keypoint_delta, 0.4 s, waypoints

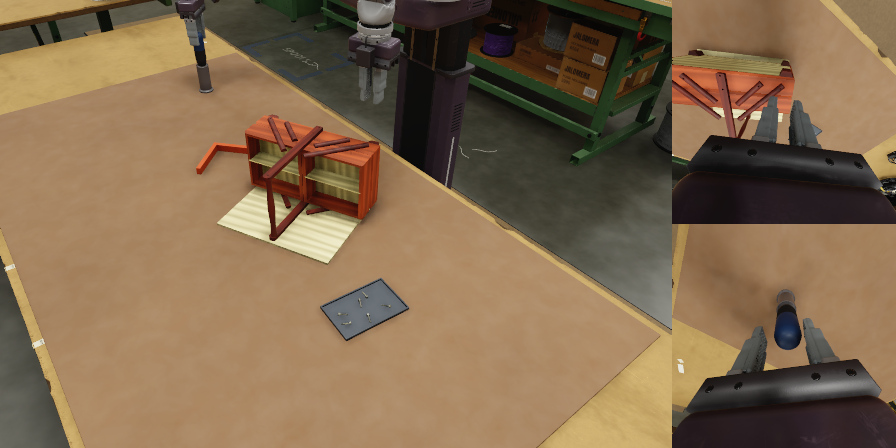R -440 626 1666, 1 100 0, -14 0 -99, 52. L 75 512 1035, 0 100 0, 85 0 -53, 20. Base. Camera 802, 0 64 77, 100 0 0

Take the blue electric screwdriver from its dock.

R502548495499499501499499501 L500500500 B500500500
